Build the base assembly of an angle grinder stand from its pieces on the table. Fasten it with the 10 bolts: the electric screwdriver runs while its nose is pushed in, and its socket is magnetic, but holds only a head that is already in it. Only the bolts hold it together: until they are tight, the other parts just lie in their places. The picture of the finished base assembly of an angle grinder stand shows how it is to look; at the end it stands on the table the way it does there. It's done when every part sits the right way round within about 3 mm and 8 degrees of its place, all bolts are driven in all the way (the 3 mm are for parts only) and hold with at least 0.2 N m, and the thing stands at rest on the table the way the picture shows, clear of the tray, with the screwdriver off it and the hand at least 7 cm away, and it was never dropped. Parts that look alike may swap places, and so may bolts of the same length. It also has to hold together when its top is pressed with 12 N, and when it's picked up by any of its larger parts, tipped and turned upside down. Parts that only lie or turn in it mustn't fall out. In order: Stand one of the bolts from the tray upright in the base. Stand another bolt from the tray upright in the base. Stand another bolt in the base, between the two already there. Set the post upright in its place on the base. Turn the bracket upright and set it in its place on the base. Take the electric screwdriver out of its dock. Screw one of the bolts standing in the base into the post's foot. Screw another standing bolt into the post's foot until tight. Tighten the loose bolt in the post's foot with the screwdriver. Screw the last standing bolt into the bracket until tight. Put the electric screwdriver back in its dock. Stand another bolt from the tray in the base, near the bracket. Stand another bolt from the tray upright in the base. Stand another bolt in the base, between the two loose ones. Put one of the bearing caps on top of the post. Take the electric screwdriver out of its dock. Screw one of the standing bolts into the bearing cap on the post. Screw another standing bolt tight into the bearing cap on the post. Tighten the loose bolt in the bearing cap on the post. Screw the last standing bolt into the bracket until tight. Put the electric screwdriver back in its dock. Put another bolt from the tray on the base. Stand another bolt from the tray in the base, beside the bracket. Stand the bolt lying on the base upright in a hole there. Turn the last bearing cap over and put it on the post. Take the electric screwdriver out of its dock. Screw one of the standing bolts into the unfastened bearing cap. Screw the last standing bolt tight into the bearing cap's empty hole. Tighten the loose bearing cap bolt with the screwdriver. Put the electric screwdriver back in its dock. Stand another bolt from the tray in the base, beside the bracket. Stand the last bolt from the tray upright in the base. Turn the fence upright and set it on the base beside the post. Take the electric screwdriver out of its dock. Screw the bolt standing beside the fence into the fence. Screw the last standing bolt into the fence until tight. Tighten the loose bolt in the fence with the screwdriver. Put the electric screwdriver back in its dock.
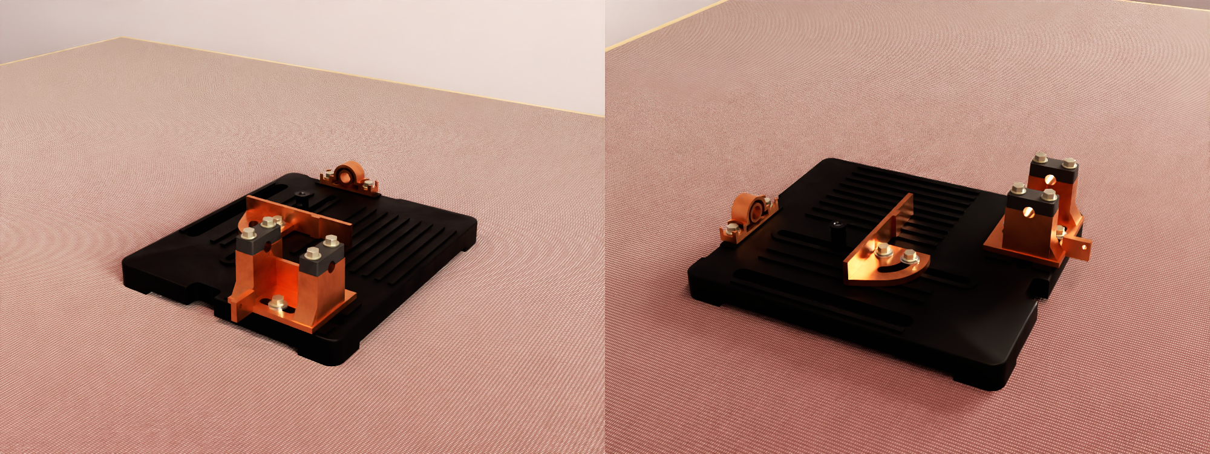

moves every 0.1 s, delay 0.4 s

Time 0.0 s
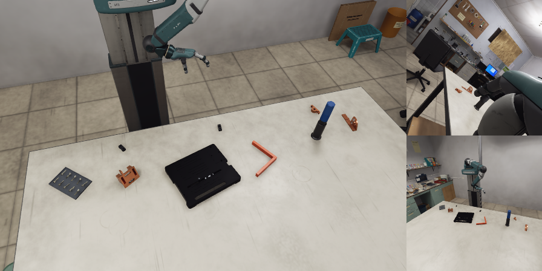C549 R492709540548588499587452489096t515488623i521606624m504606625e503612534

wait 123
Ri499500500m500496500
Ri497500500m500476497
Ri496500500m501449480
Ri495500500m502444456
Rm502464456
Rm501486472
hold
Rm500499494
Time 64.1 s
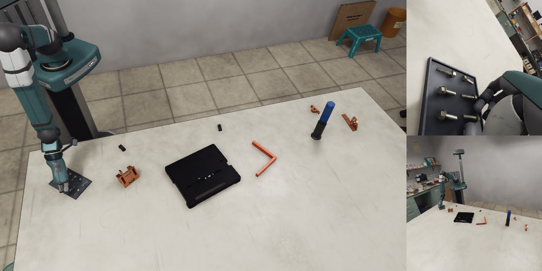C549 R359759405485598489540495408010t518529606i518564608m507543575e348623460

Rt500503500i501495500
Ri501495500
Rt500502500i501495500
Rt500502500i500495500
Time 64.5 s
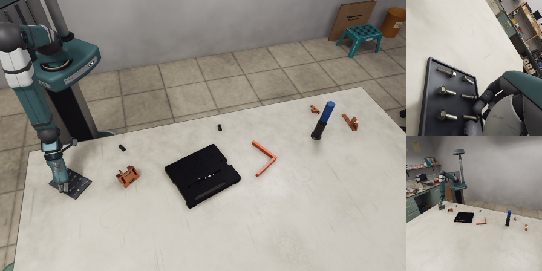C549 R359759405485598489540495408004t518533606i518560608m507543574e348623460

Rt500503500i500495500
Rt500503500
Rt500499500i500499500
Rt501502498i501497498m500500499
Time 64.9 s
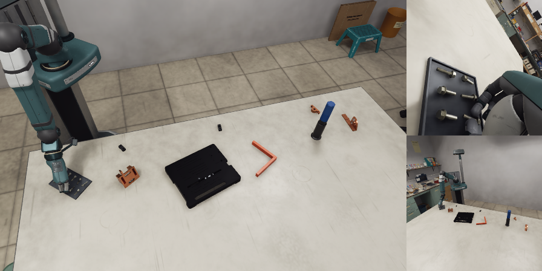C549 R359759405485598489540495408000t518535606i519554608m507543574e348623460

Rm500500497
Rt501504498i501496498
Rt500504499m500500497
Ri500496498m500500497
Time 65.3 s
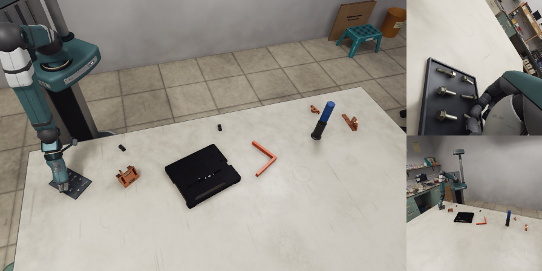C549 R359759405485598489540495408000t518536606i519552608m507543574e348623460

Rt500503499i500497498
R500499500
R500496500
R500492500
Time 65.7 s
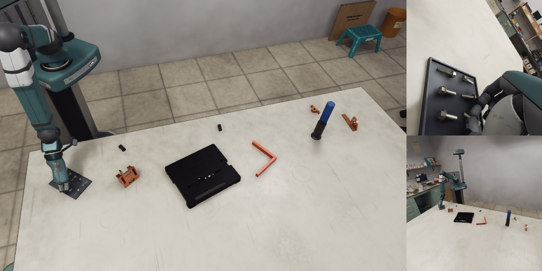C549 R359759405485598489540495408000t518537606i519551608m507543571e348623460

R500488500i501496498
R500487500t500504498i501495497
R500489500m500501499
R500493500t501505498i501494496m500501498
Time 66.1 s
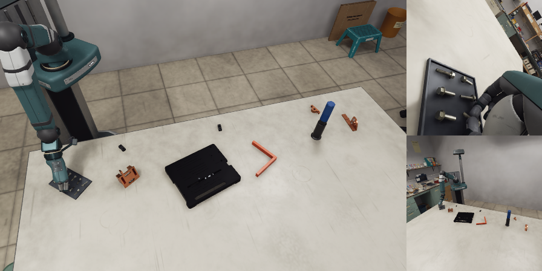C549 R359757405485598489540495408000t518537606i519551608m507543569e348621461

Rt501506498
Ri502493496m500500498
Rt501507497i502493495
Rt501508497i501492495m500500498
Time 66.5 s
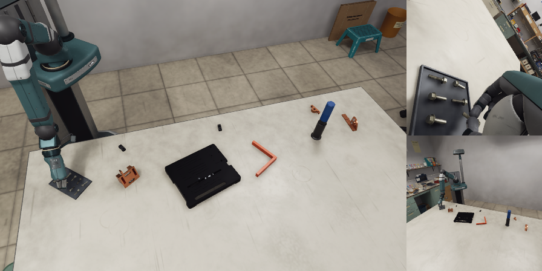C549 R359753405485598489540495408000t518537606i519551608m507544568e347618463

Rt501509496i497492495
Rt502510495i498492494m500500498
Ri501490493
Rm500501498
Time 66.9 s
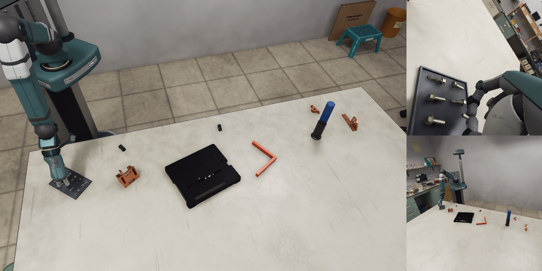C549 R359753405485598489540495408000t517537606i523550608m507544566e347618463

hold
hold
R502500499m500500499
R506500497
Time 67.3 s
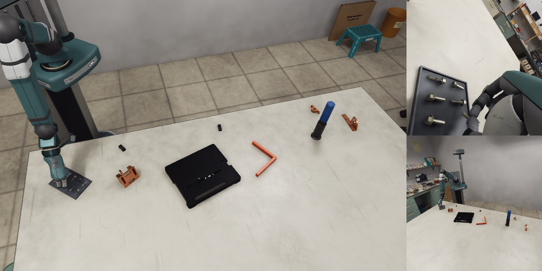C549 R359753405485598489540495408000t517537607i520551608m507544564e347618463

R515500493500499498500
R523500490500499497500
R530499487500499496500
R534499486501499496500
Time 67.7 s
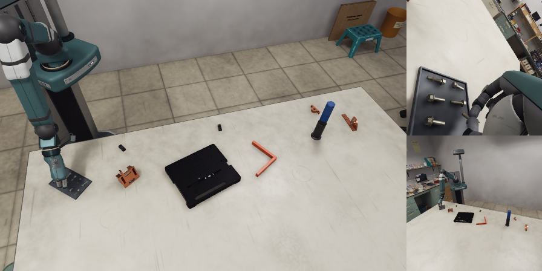C549 R360753405486598489540495408000t517537607i520551608m507545563e347618463

R537499486501499495500
R540499487500499495500
R541499488500498495500
R542500489501498495500
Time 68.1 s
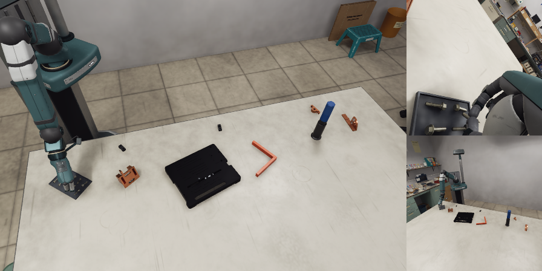C549 R373753399491599489541494409000t517537607i520551608m507545563e352620463

R543499491501499495500t503511494
R543499493501499495500
R543498493501498495500
R543499494501498496500
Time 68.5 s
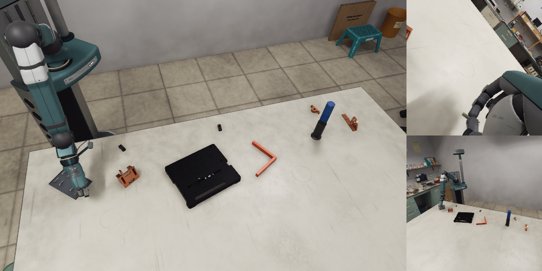C549 R388752394497599490542492410000t517537607i520551608m507545563e360624462

R545500496502498496500
R546500498502499495500
R546500499501499495500
R546500500501498495500
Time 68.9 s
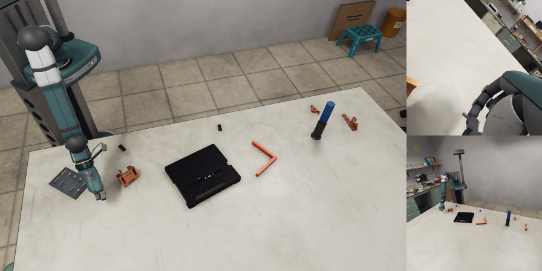C549 R408752391504600492544491411000t518538607i520551608m507545563e367628463

R547499501502498495500
R548499503502498495500
R549498504502498495500
R549498506502498496500
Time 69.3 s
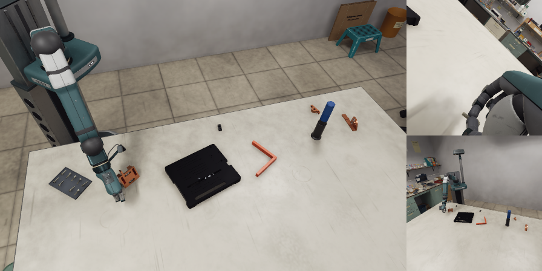C549 R424752390510599495545491411000t518538607i520551608m507545563e374634464

R549499508502498496500
R549500510502499495500
R549500512503499495500
R548499513503498496500
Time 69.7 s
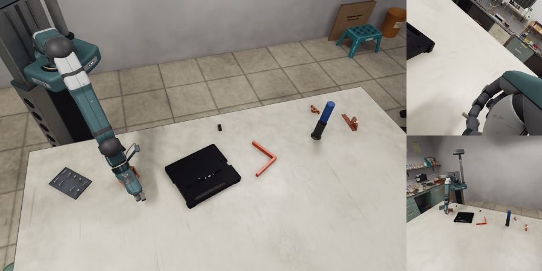C549 R444752392516599498547491412000t518538607i520551608m507545563e382640466

R549499515502498496500
R550500516502498495500
R547501516503499496500
R542500515503499496500
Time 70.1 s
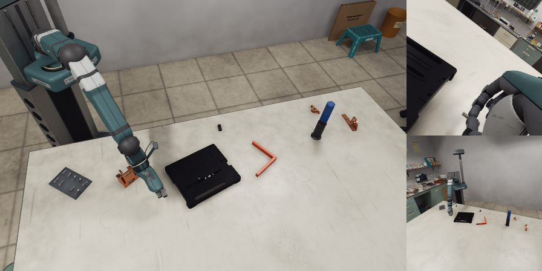C549 R464751396521598503548492413000t518538607i520551608m507545563e390648469

R532499512
R522499509501499498500
R511499505
hold
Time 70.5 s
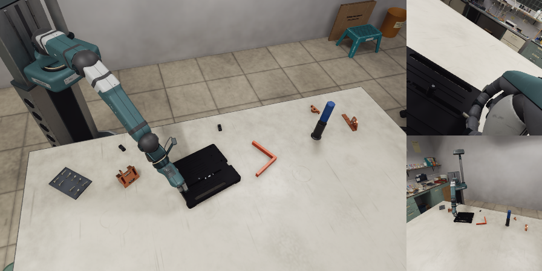C549 R483752402526596507549493413000t518538607i520551608m507545563e397658473

R501499501
hold
hold
Ri501490492
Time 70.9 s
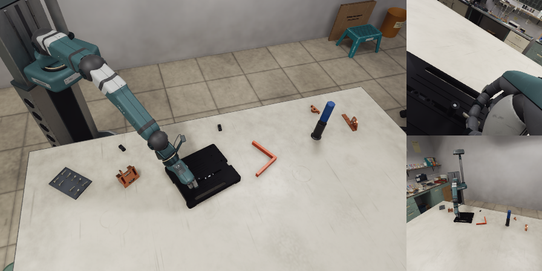C549 R489751405528596508550493414000t518538607i520551608m507545563e399662474

hold
hold
hold
hold
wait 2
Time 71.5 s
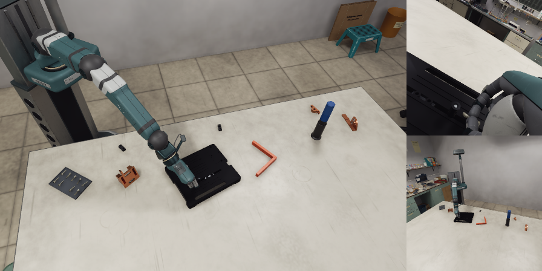C549 R490751405528596508550493414000t518538606i520551608m507545563e399662474

hold
hold
Rt503510494
hold
hold
Rt503510495
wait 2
R500501500499499501500
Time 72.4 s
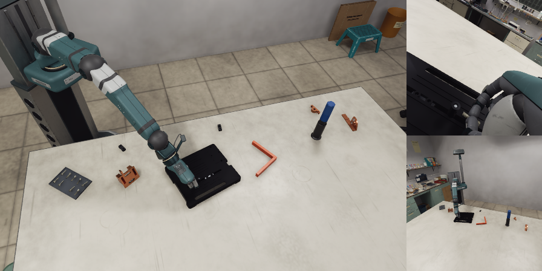C549 R490751405528596508550493414000t519537606i520551608m507545563e399662474

R501502499498496503500
R502503499497494505500
R501504499497493506500
R500504500497494505500
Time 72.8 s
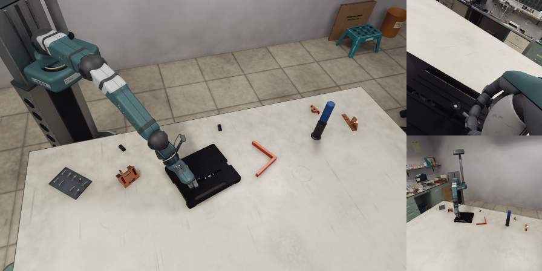C549 R489751405528596508551493414000t519537606i520551608m507545563e399662474

R500502500498496503500
hold
hold
hold
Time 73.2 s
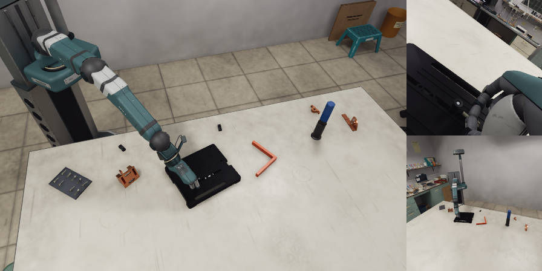C549 R490753405520598506558493419000t519537606i520551608m507545563e399666474

hold
hold
hold
Rt501510495
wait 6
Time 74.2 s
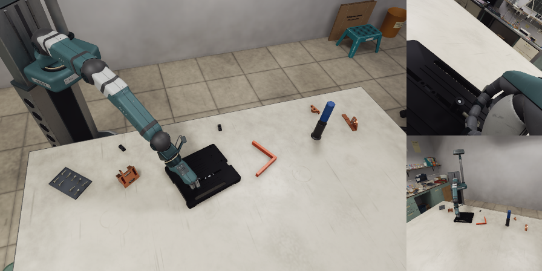C549 R490753405519598506560493420000t519537606i520551608m507545563e399666474

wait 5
R500501500499499501500
R500502500498498501500
R500502500499498501500
hold
hold
R500500500
hold
hold
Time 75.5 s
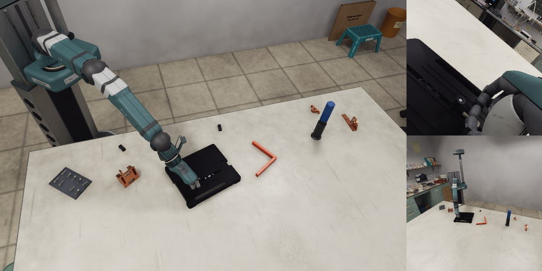C549 R490754404517598505561493421000t519537606i520551608m507545563e399667475

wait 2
Rt501507496i501492495
Rt500502499i500498499
Rt500499500i500501500
Rt500496500i500503500
Rt500494501i500507500m500500501
Rt499491502i499512500m500499505
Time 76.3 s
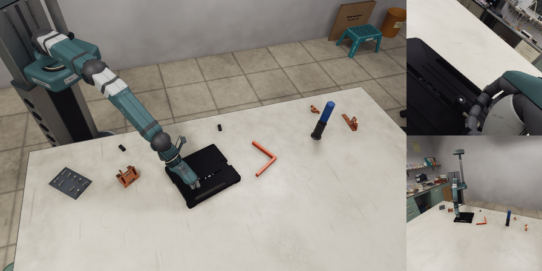C549 R490754404517598505561493421000t519537607i519551608m507545563e399667475

Rt499497500i499509500m500498507
Rm500498508
Rm499500506
Rm499501504
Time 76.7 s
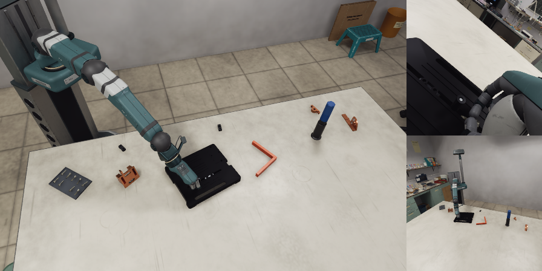C549 R490754404517598505561493421002t519533607i519555608m507545563e399667475

Ri499500500m500501503
hold
Rm500500501
hold
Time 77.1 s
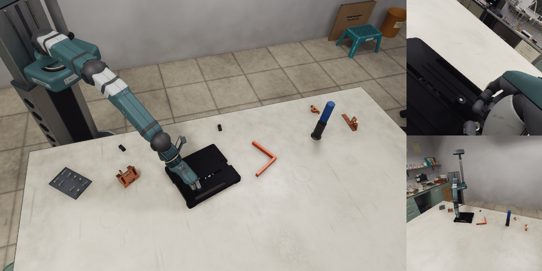C549 R490754404517598505561493421007t518531607i518563608m506543572e399667475

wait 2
R500499500
R500497500
R499493499
R497488499
R496484498500500500500
R496485496500501500500
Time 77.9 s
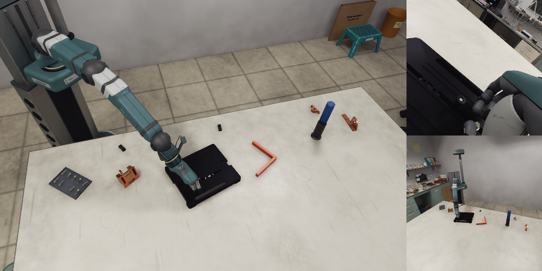C549 R490753404517598505561493421007t518531607i518563608m506544574e399667475

R496489496
R497495498
hold
hold
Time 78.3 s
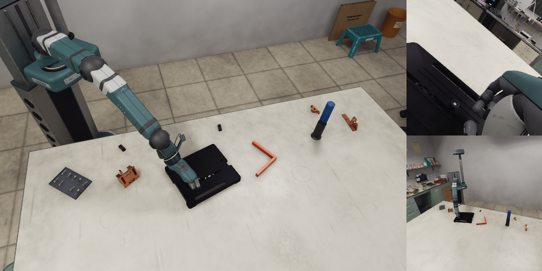C549 R488748403517598504561493421007t518531607i518563608m506544574e398661474

hold
hold
R500500500
hold
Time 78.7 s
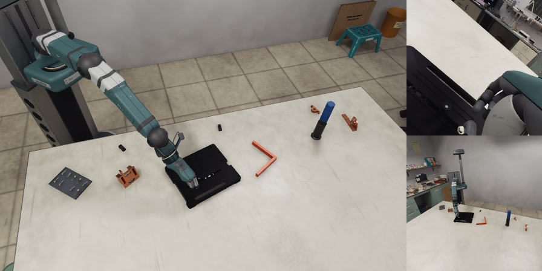C549 R488746403517598504561493421007t518531607i518563608m506544574e398660474

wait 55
R500498500
R500494500
R500488500
R500483500
R500480500
R501482500
R500487500
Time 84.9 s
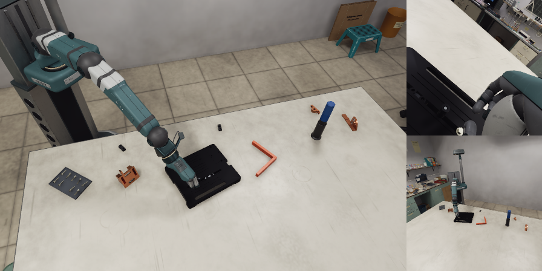C549 R488744403517598504561493421007t518531607i518563608m506544574e398658474

R500494500
hold
hold
hold
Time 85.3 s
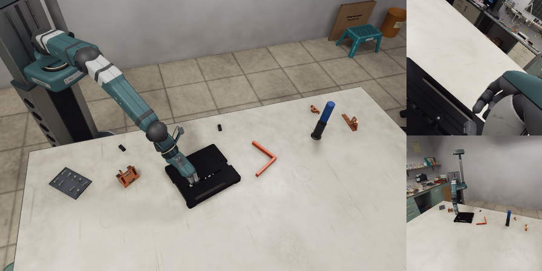C549 R488737403517598504561493421007t518531607i518563608m506544574e397653475

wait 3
R501500502 B500500505
R505500507500499500500 B500500512
R510500513500498500500 B500500516
R508500510500498500500 B499500511
R500500500500500500500 B492500504
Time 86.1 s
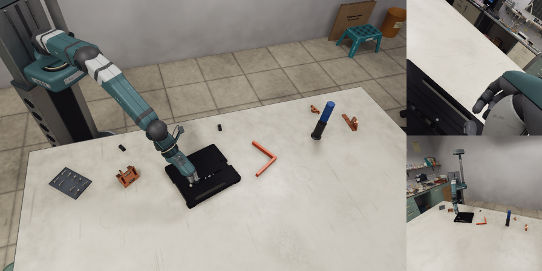C549 R489737405517598505561493421007t518531607i518563608m506544574e398653475

R493500490500501500500 B478500500
R491498490500502500500 B461500500
R493497494 B449500500
R496498497 B443500500
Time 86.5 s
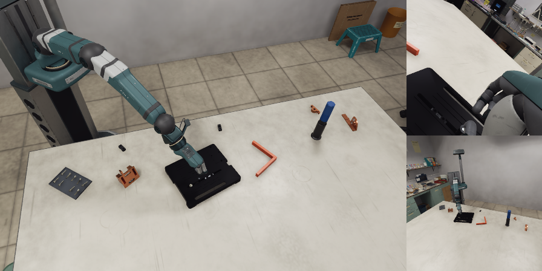C549 R494737412517598505565493424007t518531607i518563608m506544574e400653479

B442500500
B446500500
B456500500
B470500500
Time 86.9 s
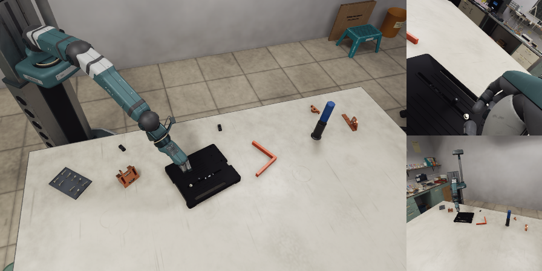C549 R475737417517598505563493423007t518531607i518563608m506544574e382653486

R502502499500500500500 B486500501
R504502503 B497500508
R510501512500498500500 B501500522
R519500527500495500500 B501500539
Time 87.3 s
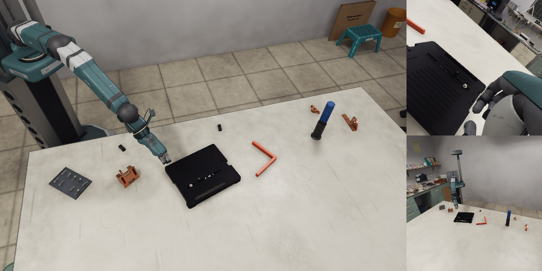C549 R457736426517598505563493423007t518531607i518563608m506544574e365653494

R524498539500493500500 B500500553
R524499542500493500500 B500500564
R520500539500494500500 B500500571
R514500532500495500500 B500500575
